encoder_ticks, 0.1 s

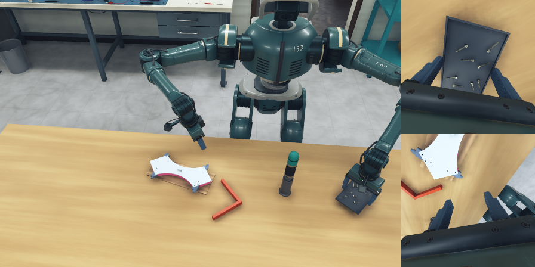R joints 90 69 -92 108 -76 86 98, 398 -293 171, -13 23 -96, -86 -50 0, 62. L joints 94 50 -123 87 -85 61 -5, 489 326 32, 0 0 -100, -64 -77 0, 96. Torso joints 367. Base. Camera 1273 -139 1123, -69 -12 -72, -13 99 -4
3070,2838,1004,3275,1188,3027,3159,62,3117,2620,653,3034,1078,2739,1988,96,367,0,0,2048

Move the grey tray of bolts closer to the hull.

3070,2839,1004,3276,1188,3026,3158,62,3163,2641,665,3078,1082,2786,1977,86,368,0,0,2048
